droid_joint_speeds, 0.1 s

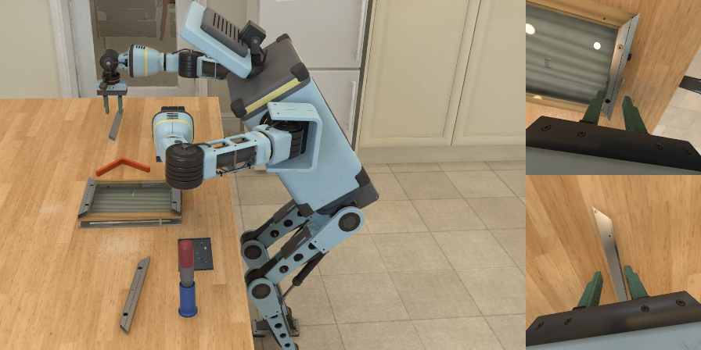R joints 115 46 -77 46 -99 92 -88, 637 -499 80, 1 1 -100, 100 -3 0, 40. L joints 125 37 -91 127 -88 89 0, 389 123 108, 0 0 -100, -100 0 0, 34. Torso joints 330. Base. Camera 345 1801 1043, -12 -87 -48, -99 12 4

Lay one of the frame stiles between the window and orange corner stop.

[-0.04, -0.01, 0.00, -0.01, 0.00, -0.05, -0.01, 0.64, 0.00, 0.00, 0.00, 0.00, 0.00, 0.00, 0.00, 0.69, 0.000, 0.000, 0.000, 0.00]
